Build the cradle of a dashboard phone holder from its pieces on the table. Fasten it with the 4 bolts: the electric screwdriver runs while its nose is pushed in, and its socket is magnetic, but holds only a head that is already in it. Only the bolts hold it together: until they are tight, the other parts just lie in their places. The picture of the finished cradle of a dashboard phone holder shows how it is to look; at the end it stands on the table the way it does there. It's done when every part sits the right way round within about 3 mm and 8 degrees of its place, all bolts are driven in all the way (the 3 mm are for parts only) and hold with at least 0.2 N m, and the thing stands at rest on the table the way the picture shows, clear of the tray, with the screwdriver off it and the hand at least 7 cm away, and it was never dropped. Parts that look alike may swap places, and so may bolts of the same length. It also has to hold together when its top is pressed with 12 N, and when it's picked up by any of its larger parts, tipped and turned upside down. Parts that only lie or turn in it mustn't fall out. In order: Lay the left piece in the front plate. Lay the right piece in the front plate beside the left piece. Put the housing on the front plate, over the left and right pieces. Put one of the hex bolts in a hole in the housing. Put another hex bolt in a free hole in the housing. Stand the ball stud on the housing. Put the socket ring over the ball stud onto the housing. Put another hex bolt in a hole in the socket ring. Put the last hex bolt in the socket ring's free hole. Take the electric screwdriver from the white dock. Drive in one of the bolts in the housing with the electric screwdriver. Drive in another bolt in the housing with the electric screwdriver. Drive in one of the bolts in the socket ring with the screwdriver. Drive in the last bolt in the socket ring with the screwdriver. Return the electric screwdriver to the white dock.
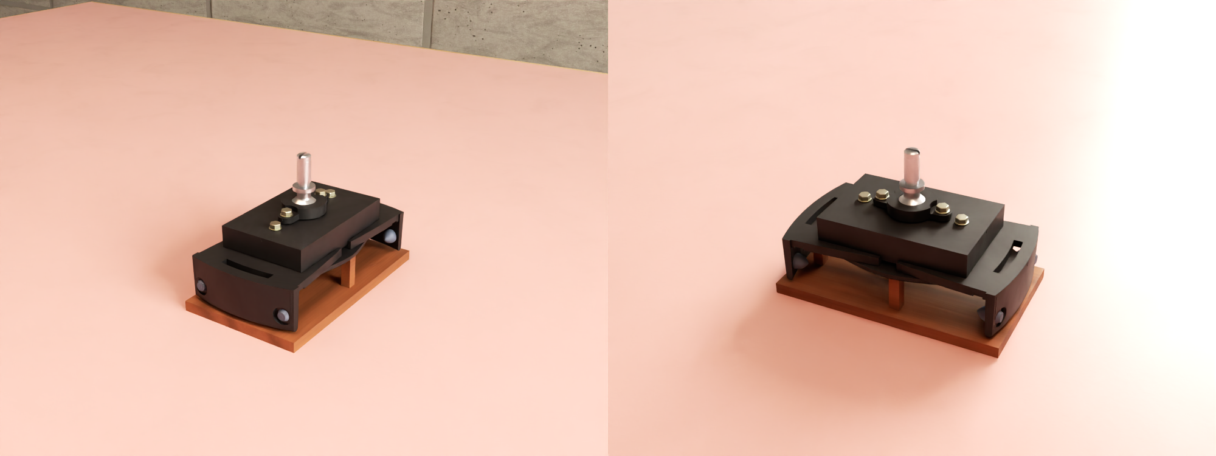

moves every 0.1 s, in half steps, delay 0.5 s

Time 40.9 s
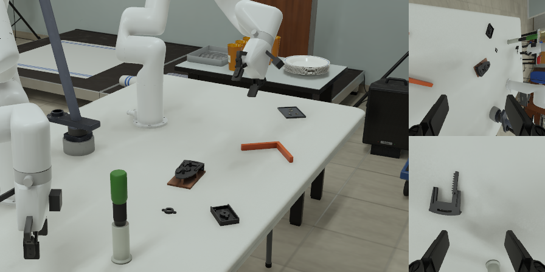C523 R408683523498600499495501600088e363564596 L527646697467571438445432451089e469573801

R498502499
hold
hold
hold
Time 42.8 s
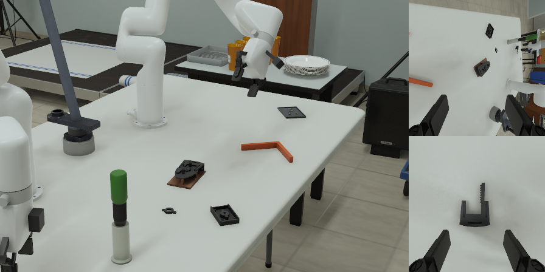C523 R404685510497600501505499600080e358569586 L528646697467571438445432451089e469573801

R497516500
R500506500
hold
hold
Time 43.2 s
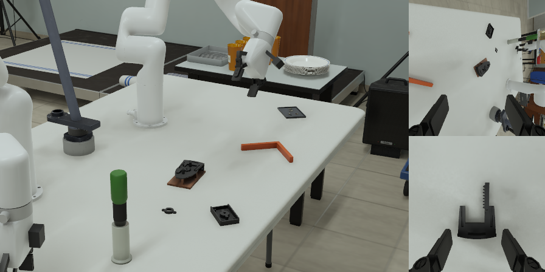C523 R404694509498600500506500600080e356573579 L528646697467571438445432451089e469573801

R500500500500500500460
R500500500500500500460
R500500500500500500460
R500500500500500500460
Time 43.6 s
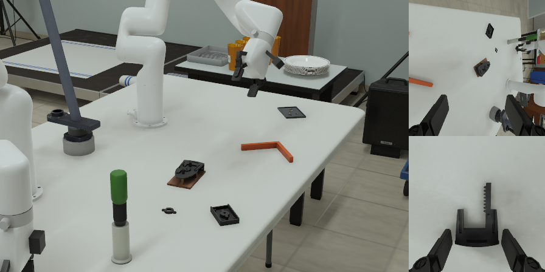C523 R404696509498600500506500600080e355574578 L528646697467571438445432451089e469573801

R500500500500500500460
R500500500500500500490
R500500500500500500490
R500500500500500500490
hold
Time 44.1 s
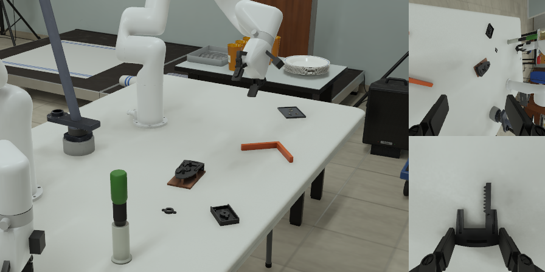C523 R404696509498600500506500600066e355574578 L528646697467571438445432451089e469573801

hold
hold
hold
hold
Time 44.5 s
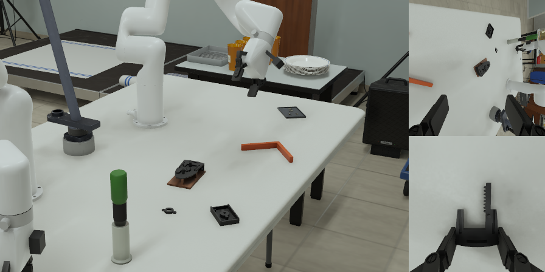C523 R404696509498600500506500600065e355574578 L528646697467571438445432451089e469573801

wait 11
R500496500
R498482499
R501464498
R506442500500496500500
R520436504503488500500
R548446509503472500500
R578468516506456500500
R601478520504442498500
R604482519504438498500
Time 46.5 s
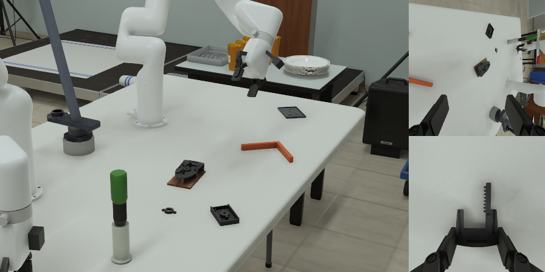C523 R404692509498600500506500600065e356571582 L528646697467571438445432451089e469573801

R611482520505436497500
R614480520505436497500
R610482519504438495500
R615482521504436495500
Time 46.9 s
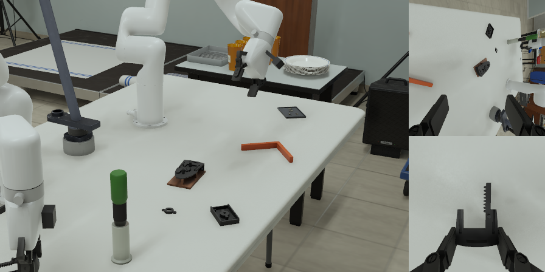C523 R416682512498600502483498599065e358571582 L528646697467571438445432451089e469573801

R615480521502436494500
R617480525504436495500
R608482523502436494500
R605484528502434494500
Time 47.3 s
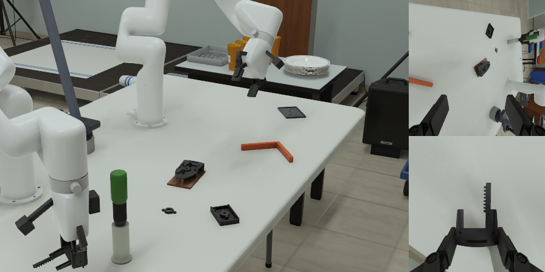C523 R438678516499600505442496581065e362577572 L528646697467571438445432451089e469573801

R591488538502432491500
R577492552502430491500
R560496566502426491500
R540500580502428491500
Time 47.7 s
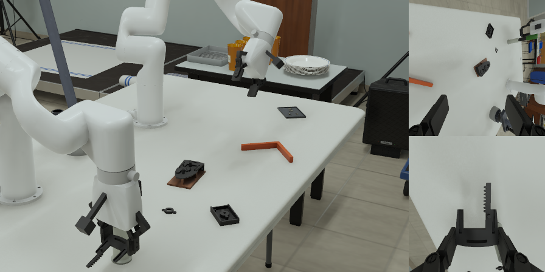C523 R458675520500600507414497552065e369583565 L528646697467571438445432451089e469573801

R522506592503426490500
R510512597502428488500
R502516601502428488500
R499514604502426488500
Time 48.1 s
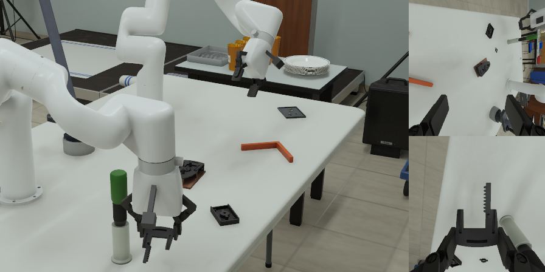C523 R479672530502600510400502499065e380590559 L528646697467571438445432451089e469573801

R499514601502426488500
R499512601502428488500
R499510604502430488500
R501510608500428487500e503524484
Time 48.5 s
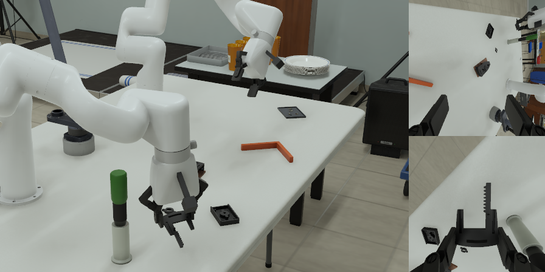C523 R483674548503599512414509449065e377591558 L528646697467571438445432451089e469573801

R500510602502428486500
R497510602502428486500
R499508601500428484500
R499508604500428484500
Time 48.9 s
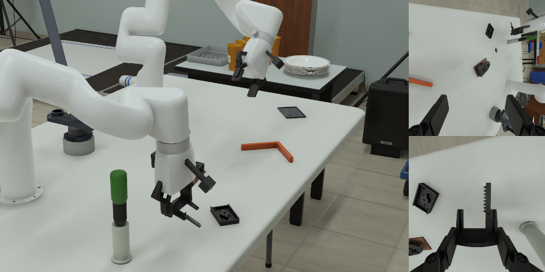C523 R482676569504599515453515413065e376594556 L528646697467571438445432451089e469573801

R499510604500428484500
R499508604499426483500e536526491
R500510599499428483500
R500512599499430483500
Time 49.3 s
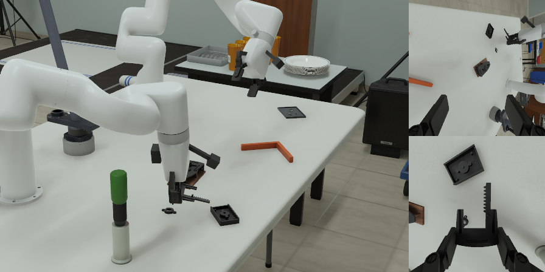C523 R482678590506598518503518402065e378599553 L528646697467571438445432451089e469573801

R500512602500430482500
R500514594497436482500e550524503
R500520578499448486500
R499524560499460489500
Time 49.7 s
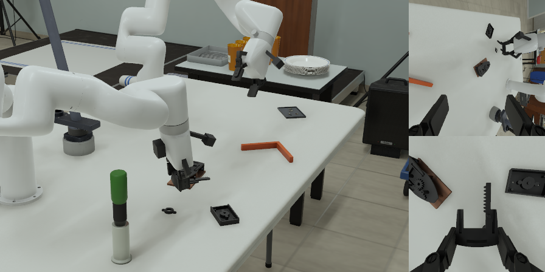C523 R482680609507598520548515414065e382602552 L528646697467571438445432451089e469573801

R499528536501476493500
R498526514500490497500
R500516503
hold
